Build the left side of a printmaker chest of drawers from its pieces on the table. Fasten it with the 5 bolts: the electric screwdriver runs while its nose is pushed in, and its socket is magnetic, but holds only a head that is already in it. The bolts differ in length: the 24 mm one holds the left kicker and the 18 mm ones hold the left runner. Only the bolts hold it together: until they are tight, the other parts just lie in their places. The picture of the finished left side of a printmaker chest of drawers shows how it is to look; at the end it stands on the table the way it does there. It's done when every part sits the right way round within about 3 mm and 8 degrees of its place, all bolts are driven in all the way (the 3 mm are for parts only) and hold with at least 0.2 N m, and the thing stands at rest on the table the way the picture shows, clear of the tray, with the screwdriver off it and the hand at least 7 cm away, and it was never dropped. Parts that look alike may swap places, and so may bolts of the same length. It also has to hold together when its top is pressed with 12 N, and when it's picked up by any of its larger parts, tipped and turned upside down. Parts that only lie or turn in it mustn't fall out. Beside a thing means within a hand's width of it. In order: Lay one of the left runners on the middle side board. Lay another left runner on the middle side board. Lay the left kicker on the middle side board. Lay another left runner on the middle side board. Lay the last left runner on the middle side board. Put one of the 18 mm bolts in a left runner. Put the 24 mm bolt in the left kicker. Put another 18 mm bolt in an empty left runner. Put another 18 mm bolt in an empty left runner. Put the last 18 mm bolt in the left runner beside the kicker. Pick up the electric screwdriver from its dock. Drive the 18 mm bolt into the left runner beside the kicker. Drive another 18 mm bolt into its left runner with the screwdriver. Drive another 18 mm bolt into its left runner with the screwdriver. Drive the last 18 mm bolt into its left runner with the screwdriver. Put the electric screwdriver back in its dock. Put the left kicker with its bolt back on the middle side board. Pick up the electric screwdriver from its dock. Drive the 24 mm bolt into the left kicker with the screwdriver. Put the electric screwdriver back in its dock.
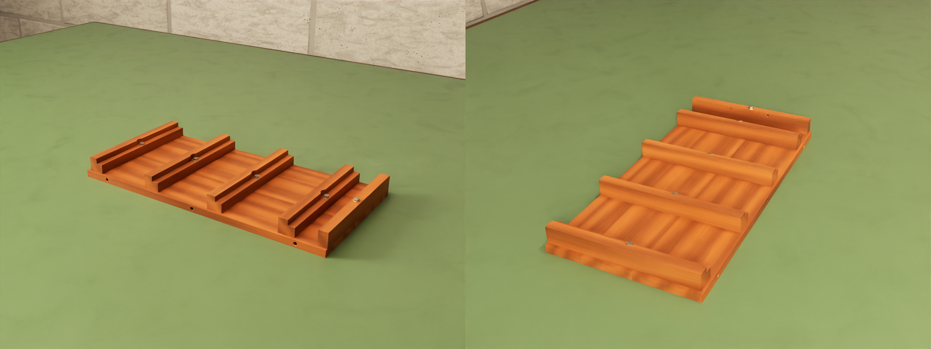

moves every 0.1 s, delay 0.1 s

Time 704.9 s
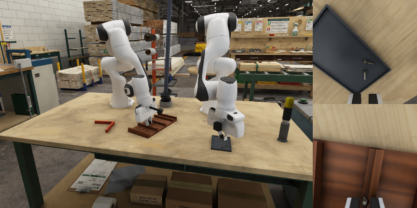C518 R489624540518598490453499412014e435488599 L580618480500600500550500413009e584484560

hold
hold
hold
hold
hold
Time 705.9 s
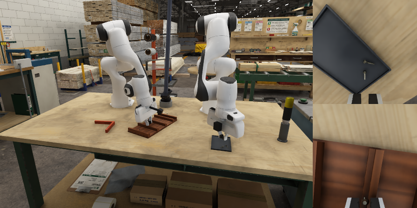C518 R489624540518598490453499412014e435488599 L580618480500600500550500413009e584484560

hold
hold
hold
hold
hold
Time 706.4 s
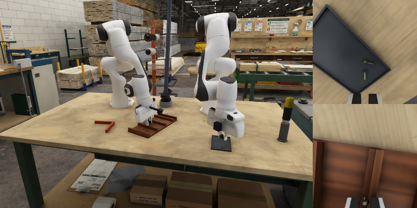C518 R489624540518598490453499412014e435488599 L580618480500600500550500413009e584484560

hold
hold
hold
hold
hold
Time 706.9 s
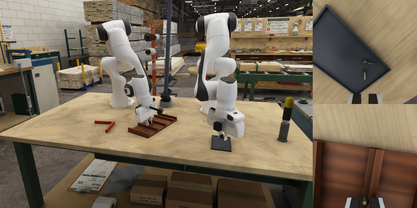C518 R489624540518598490453499412014e435488599 L580618480500600500550500413009e584484560

hold
hold
hold
hold
hold
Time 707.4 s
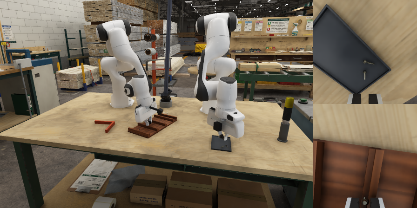C518 R489624540518598490453499412014e435488599 L580618480500600500550500413009e584484560

hold
hold
hold
hold
hold
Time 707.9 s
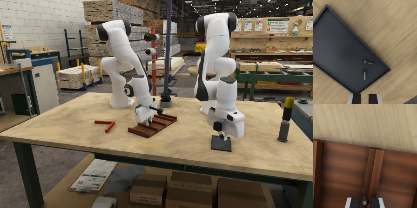C518 R489624540518598490453499412014e435488599 L580618480500600500550500413009e584484560

hold
hold
hold
hold
hold
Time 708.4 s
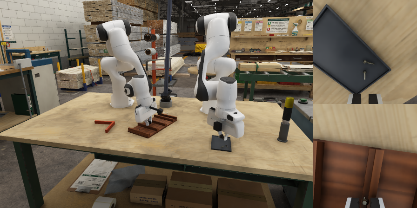C518 R489624540518598490453499412014e435488599 L580618480500600500550500413009e584484560

hold
hold
hold
hold
hold
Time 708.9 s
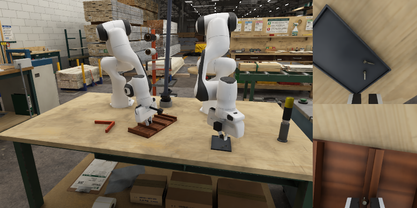C518 R489624540518598490453499412014e435488599 L580618480500600500550500413009e584484560

hold
hold
hold
hold
hold
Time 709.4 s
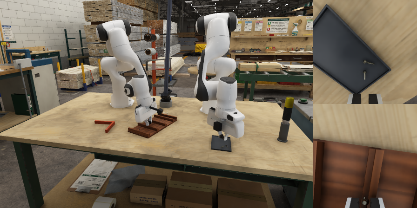C518 R489624540518598490453499412014e435488599 L580618480500600500550500413009e584484560

hold
hold
hold
hold
hold
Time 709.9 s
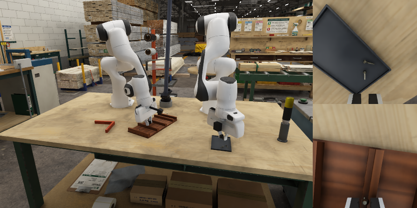C518 R489624540518598490453499412014e435488599 L580618480500600500550500413009e584484560

hold
hold
hold
hold
hold
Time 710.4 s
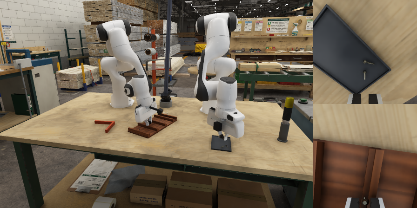C518 R489624540518598490453499412014e435488599 L580618480500600500550500413009e584484560

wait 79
R499498500 L500502500e495502499
R499496500 L499506500
R501491500499500500500 L499511501e491507494
R504485499499499498504 L500516501500501500500e488510492
R510479496498497494500 L500518501
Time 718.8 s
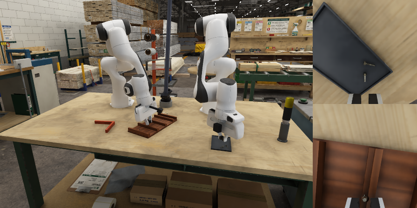C518 R489621540519598489453499412014e434486601 L580621481500600500550500413009e580487558

R516477492498496489500 L501517500e488511492
R527476490496494483500 L501512500500500500500
R535475487494493479500 L500510500e490508496
R540473486492492477500 L502506500
R540471484492492476500 L499505501
